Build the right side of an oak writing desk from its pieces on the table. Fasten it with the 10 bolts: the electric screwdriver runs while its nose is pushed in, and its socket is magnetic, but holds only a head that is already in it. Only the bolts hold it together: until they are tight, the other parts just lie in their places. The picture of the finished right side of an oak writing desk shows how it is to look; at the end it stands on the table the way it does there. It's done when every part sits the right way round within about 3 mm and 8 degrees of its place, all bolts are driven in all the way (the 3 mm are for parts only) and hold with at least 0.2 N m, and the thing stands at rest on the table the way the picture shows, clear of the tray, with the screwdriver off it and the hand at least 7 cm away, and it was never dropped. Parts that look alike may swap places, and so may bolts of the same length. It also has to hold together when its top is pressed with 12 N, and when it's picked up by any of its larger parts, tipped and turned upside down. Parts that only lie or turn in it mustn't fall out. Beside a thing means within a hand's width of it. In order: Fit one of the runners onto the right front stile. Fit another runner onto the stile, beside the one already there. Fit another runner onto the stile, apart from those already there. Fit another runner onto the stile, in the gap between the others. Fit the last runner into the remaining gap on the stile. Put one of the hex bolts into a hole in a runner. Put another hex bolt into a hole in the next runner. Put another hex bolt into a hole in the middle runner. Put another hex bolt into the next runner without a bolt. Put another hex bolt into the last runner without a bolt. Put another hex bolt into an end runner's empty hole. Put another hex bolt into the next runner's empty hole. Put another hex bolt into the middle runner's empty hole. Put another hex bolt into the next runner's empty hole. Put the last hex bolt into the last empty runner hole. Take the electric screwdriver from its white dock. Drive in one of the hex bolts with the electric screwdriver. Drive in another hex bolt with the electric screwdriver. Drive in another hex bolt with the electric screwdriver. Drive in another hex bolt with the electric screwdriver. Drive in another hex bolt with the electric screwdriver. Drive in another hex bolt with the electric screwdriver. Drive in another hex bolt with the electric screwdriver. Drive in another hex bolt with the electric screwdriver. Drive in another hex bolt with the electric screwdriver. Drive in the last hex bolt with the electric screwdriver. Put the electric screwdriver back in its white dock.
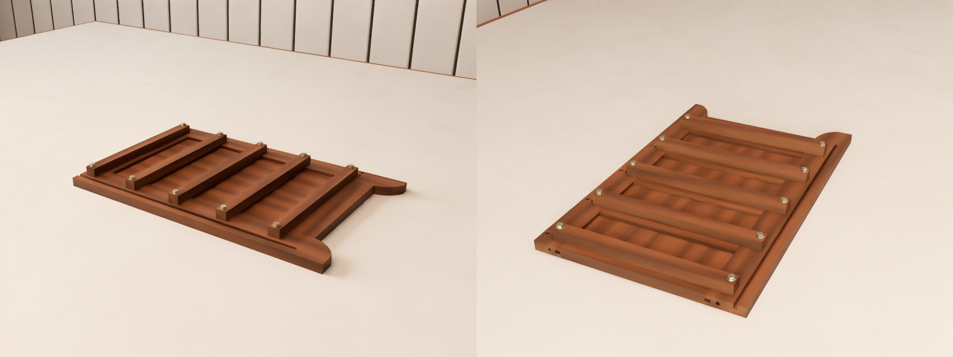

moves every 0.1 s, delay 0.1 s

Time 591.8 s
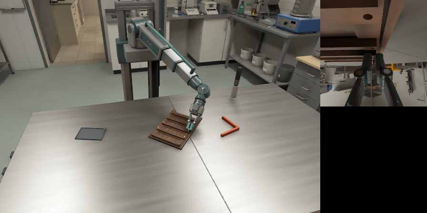C533 R541684478461564434587502451007e549638534

R499503499
hold
hold
R500500500
hold
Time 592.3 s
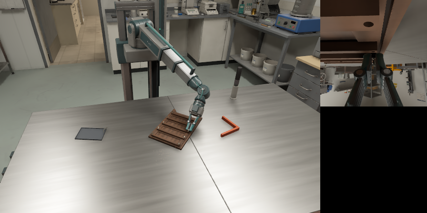C533 R541685478461564434587502451007e549639534

hold
hold
hold
hold
hold
R500500500500500500504
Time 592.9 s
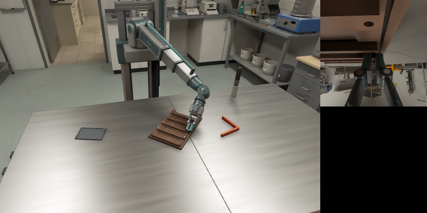C533 R541684478461564434587502451007e549638534

hold
hold
hold
hold
hold
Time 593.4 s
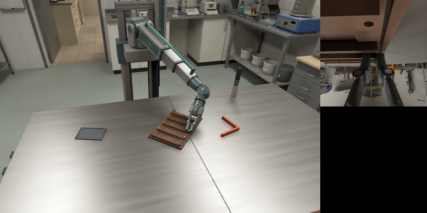C533 R541684478461564434587502451011e549638534

hold
hold
hold
hold
hold
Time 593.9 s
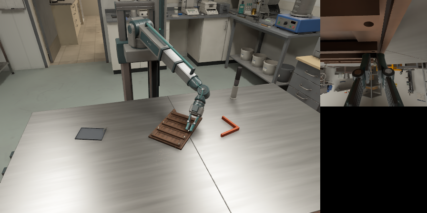C533 R541684478461564434587502451011e549638534

hold
hold
hold
hold
hold
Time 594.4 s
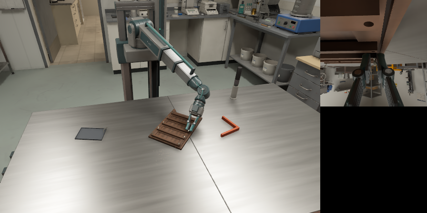C533 R541684478461564434587502451011e549638534

hold
hold
hold
hold
hold
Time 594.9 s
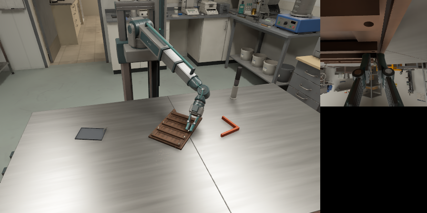C533 R541684478461564434587502451011e549638534

hold
hold
hold
hold
hold
hold
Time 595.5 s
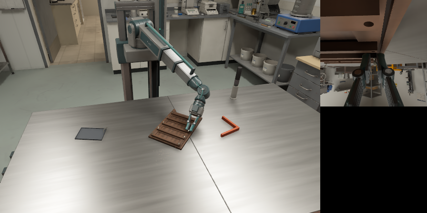C533 R541684478461564434587502451011e549638534

hold
hold
hold
hold
hold
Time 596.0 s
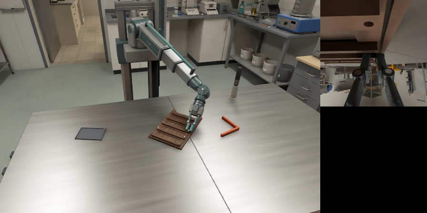C533 R541684478461564434587502451011e549638534

hold
hold
hold
hold
hold
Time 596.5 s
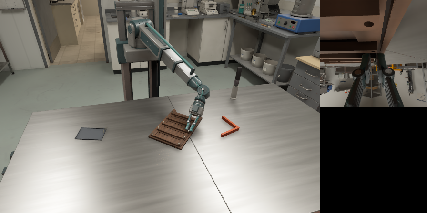C533 R541684478461564434587502451011e549638534

hold
hold
hold
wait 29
R500497500
R499491500501501500500
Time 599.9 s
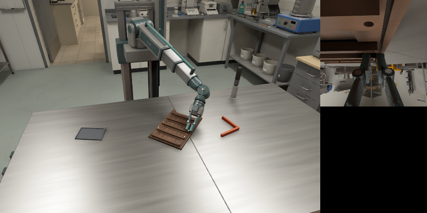C533 R541684478461564434587502451011e549638534

R493483501503503498500
R483476502507506496500
R467474503510509493500
R452475503512510491505
R439479504513511491500
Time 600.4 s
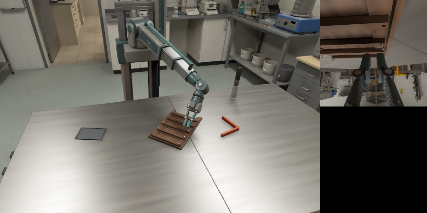C533 R533676478460572443583502444011e542627530

R432483504512510491500
R428488504511509491500
R427492503510509492500
R427495503509509492500
R430496502508509492500
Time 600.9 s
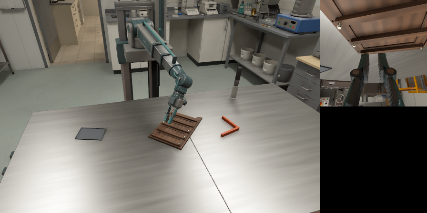C533 R505671480464584460575501434016e516617524

R431497502508508492500
R431498502508508492500
R430499502507508493500
R427499503507508492500
R426500505507508492500
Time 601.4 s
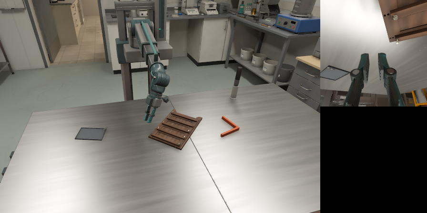C533 R478670480470592473568501426016e490613519

R425501506507508492500
R426502506507508492500
R426504504507508491500
R427507504507509490500
R429510504507509489500
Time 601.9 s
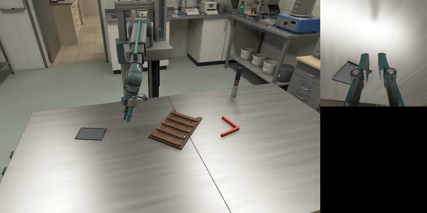C533 R449671482480597485559500419016e460611515

R432513504508510488500
R433516505508511487500
R443518503508511487500
R457518502507510488500
R475516501505508491500
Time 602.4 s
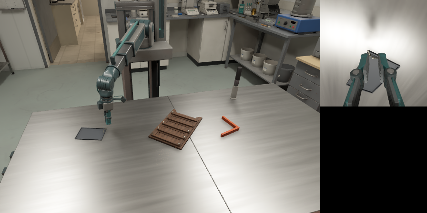C533 R424677484496600497547500412016e432615509

R488513500
R495509500
hold
R500503500
hold
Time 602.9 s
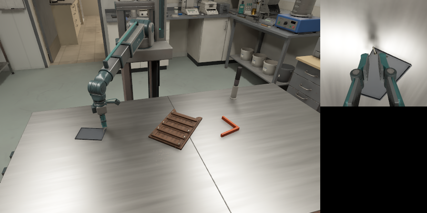C533 R421681484500600500543500410016e427618507

hold
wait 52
R500501499
R499503499
R500506499
R500509499
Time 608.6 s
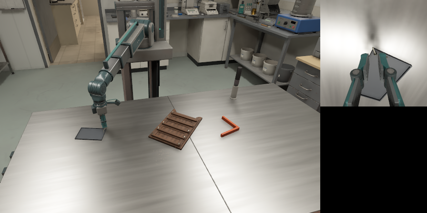C533 R421682483500600500543500410016e427619507

R500510499
R500509499
R500506500
R500503500
hold
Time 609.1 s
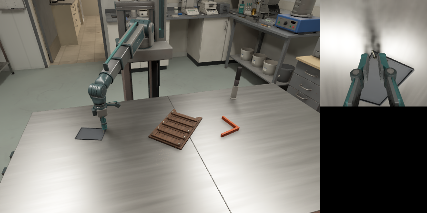C533 R421685483500600500543500410016e427622507

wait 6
R500501500
R500502500
R500503499
hold
R500502500
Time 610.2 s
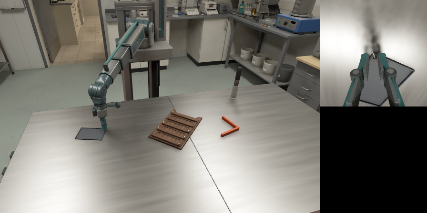C533 R421686483500600500543500410016e427622506

hold
R500502501
hold
R501503500
R500500500
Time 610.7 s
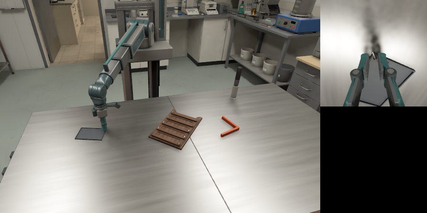C533 R421686483500600499543500410016e427623507

hold
hold
hold
hold
hold
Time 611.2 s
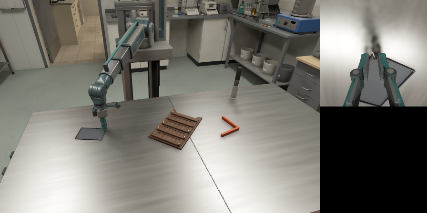C533 R421686483500600500543500410016e427623507

hold
hold
hold
R499501500
R498501499
R496501498
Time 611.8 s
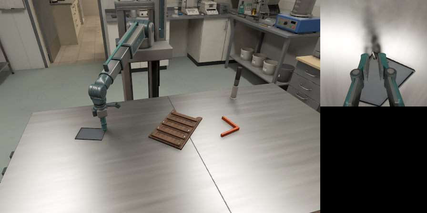C533 R421686483500600500543500410016e426623507

R494501497
R493501496
R491501496
R490501496
R490501496
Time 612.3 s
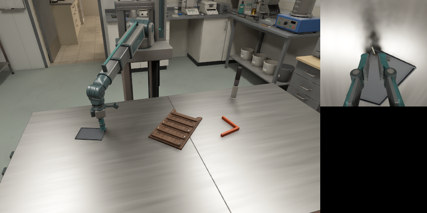C533 R418686482500600500543500410016e424623505

R490501496
R492500496
R494500497
hold
hold
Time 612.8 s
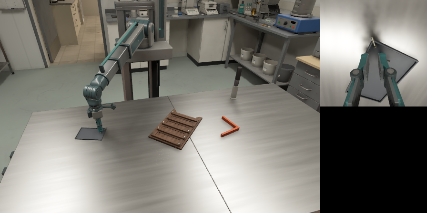C533 R415686481500600500543500410016e421623504

hold
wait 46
R500497500501502499500
R500493500501504499500
R500488500502513496500
R501484500502524492500
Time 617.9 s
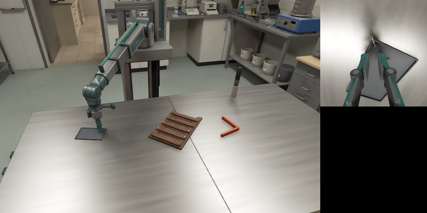C533 R415685481501600500541500409016e421621503

R502484500503534488500
R502486499502540486495
R502490498501543485500
R502492497499544485500
R502493496497544485500
